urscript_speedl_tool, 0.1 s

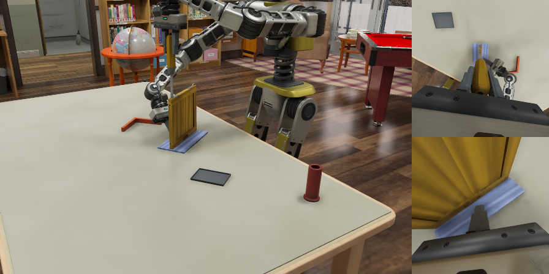R -123 592 1432, 47 70 -54, -75 -1 -66, 0. L -121 238 1337, -1 100 -1, -80 0 60, 30. Base. Camera 613, 0 39 92, 100 0 0

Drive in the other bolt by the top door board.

speedl(in_tool([0.000, 0.000, 0.000, 0.00, 0.00, 0.00]), a=5) # right
rq_move(255) # right
speedl(in_tool([0.000, 0.000, 0.000, 0.00, 0.00, 0.00]), a=5) # left
rq_move(252) # left
set_base([0.000, 0.000, 0.00])
